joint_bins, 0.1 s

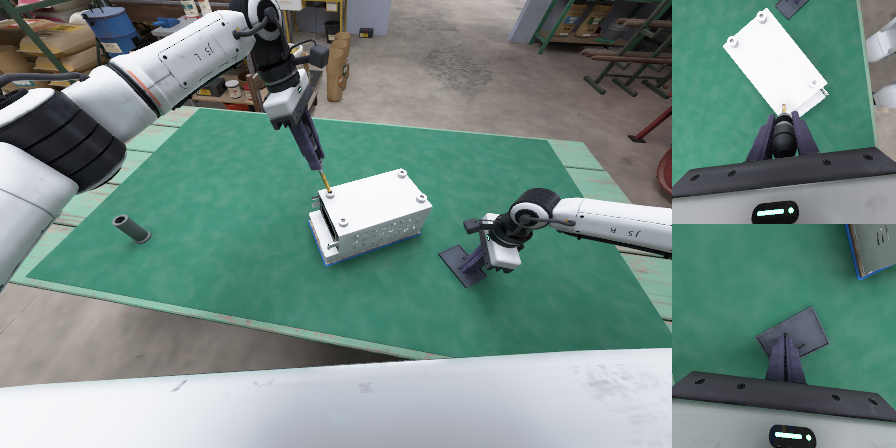R joints 77 70 -109 103 -103 61 -37, 387 -383 15, 0 1 -100, 96 -26 -1, 2. L joints 88 10 -76 52 -85 91 -60, 579 19 253, -6 -28 -96, -97 22 0, 30. Torso joints 394. Base. Camera 142 -4 593, 58 -3 -81, -5 -100 0

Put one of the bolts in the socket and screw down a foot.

128 128 128 128 128 128 128 0 130 125 126 127 127 129 130 0 128 128 128 128
